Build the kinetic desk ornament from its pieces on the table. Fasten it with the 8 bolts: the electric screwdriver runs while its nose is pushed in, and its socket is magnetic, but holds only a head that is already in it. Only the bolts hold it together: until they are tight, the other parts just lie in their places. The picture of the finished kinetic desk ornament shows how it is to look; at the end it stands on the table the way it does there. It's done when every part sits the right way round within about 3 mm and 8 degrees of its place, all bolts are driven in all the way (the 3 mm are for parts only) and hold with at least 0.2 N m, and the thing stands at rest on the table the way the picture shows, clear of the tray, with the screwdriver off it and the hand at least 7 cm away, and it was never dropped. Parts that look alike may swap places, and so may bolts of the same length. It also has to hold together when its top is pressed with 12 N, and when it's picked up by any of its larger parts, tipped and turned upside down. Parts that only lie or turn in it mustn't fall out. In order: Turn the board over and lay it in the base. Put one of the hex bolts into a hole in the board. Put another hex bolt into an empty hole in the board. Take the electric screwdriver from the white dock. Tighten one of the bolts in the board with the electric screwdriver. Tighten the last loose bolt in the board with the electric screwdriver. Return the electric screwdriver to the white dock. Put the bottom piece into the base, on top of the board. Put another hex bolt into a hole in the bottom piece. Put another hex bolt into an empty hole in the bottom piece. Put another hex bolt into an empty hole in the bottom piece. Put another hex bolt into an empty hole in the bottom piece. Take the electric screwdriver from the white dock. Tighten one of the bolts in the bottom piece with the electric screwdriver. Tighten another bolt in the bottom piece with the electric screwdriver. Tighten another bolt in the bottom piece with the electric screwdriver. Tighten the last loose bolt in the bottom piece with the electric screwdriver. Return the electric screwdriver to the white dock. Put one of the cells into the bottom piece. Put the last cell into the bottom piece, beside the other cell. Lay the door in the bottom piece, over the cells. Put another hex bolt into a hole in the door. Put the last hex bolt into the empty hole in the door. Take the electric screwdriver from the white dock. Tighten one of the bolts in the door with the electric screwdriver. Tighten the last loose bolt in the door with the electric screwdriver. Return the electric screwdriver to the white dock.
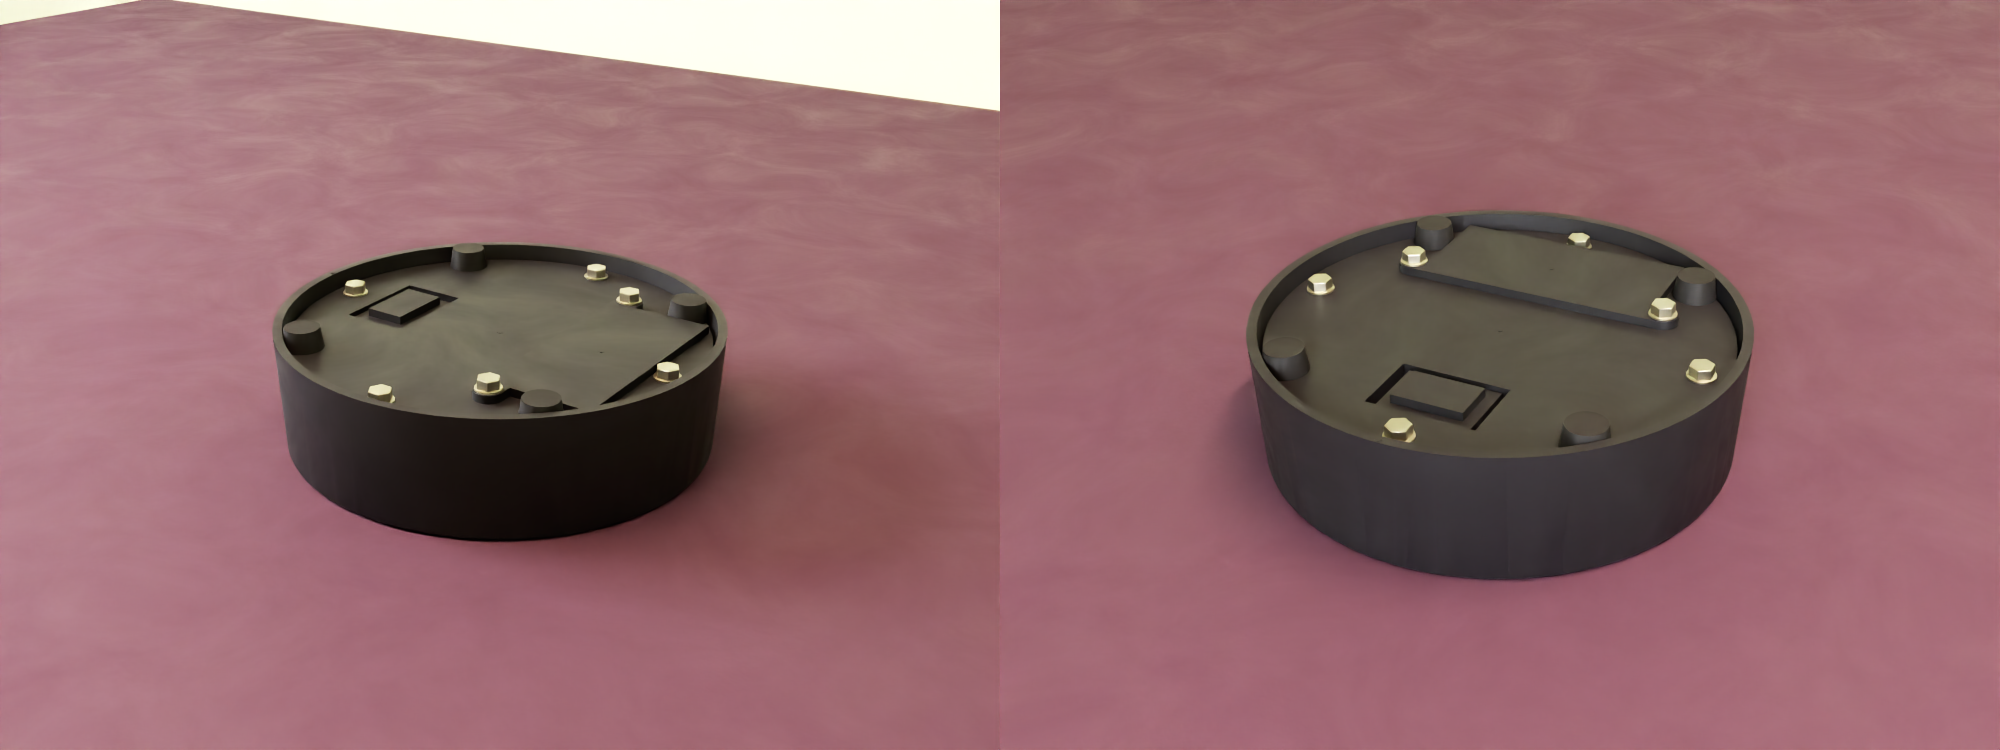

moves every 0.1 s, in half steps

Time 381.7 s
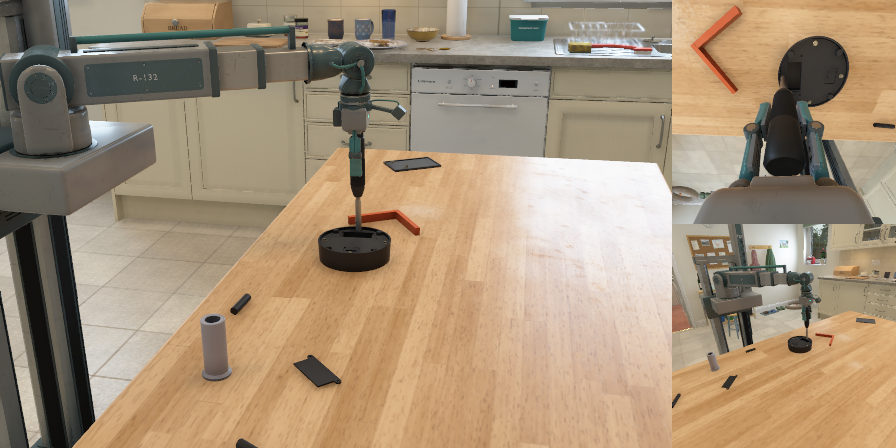C520 R506615660502600501484501401033e481558652

hold
R501526496
hold
hold
hold
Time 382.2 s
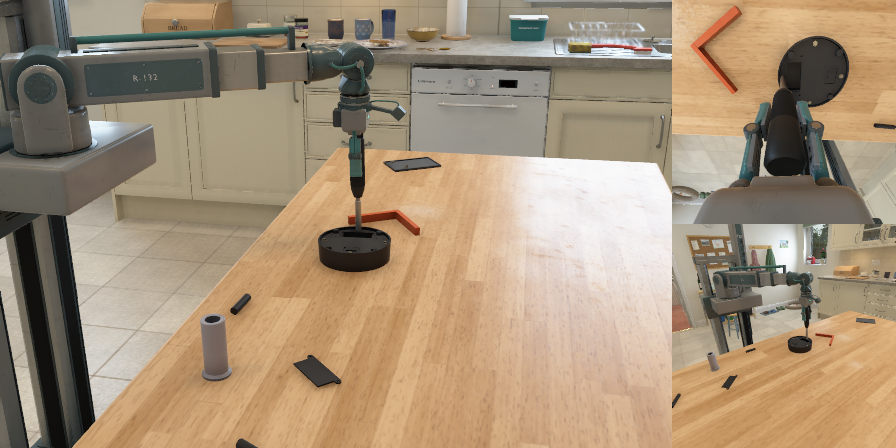C520 R506615659502600501484501401033e481559652

hold
hold
hold
hold
hold
